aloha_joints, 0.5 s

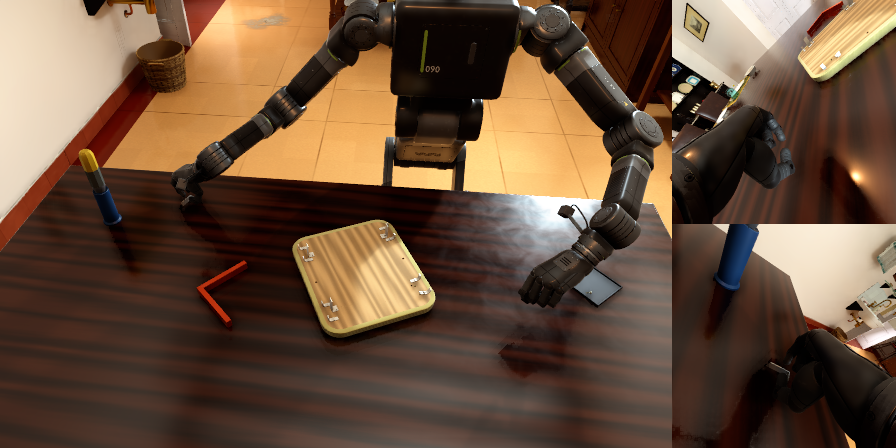R joints -3 40 24 83 -6 -96 91, 243 -690 6, -6 -12 -99, -46 -88 13, 6, tips 18 32 106, 18 62 108, 6 43 74, -10 40 66, -21 39 60. L joints 51 41 -55 74 94 -46 -54, 576 191 70, 19 -15 -97, -47 85 -23, 4, tips 18 -33 106, 19 -61 108, 6 -44 74, -10 -40 66, -22 -40 59. Torso joints 308. Base. Camera 1300 -152 943, -73 -8 -68, -10 99 -1
[0.883, 0.715, -0.960, 1.285, 1.643, -0.799, -0.935, 0.04, 0.018, -0.033, 0.106, 0.019, -0.061, 0.108, 0.006, -0.044, 0.074, -0.010, -0.040, 0.066, -0.022, -0.040, 0.059, -0.060, 0.696, 0.411, 1.444, -0.102, -1.684, 1.587, 0.06, 0.018, 0.032, 0.106, 0.018, 0.062, 0.108, 0.006, 0.043, 0.074, -0.010, 0.040, 0.066, -0.021, 0.039, 0.060, 0.308, 0.000, 0.000, 0.000]

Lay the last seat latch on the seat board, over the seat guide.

[0.883, 0.715, -0.960, 1.285, 1.643, -0.800, -0.934, 0.04, 0.018, -0.033, 0.106, 0.019, -0.061, 0.108, 0.006, -0.044, 0.074, -0.010, -0.040, 0.066, -0.022, -0.040, 0.059, -0.067, 0.698, 0.400, 1.428, -0.094, -1.664, 1.606, 0.06, 0.018, 0.032, 0.106, 0.018, 0.062, 0.108, 0.006, 0.043, 0.074, -0.010, 0.040, 0.066, -0.021, 0.039, 0.060, 0.307, 0.000, 0.000, 0.000]
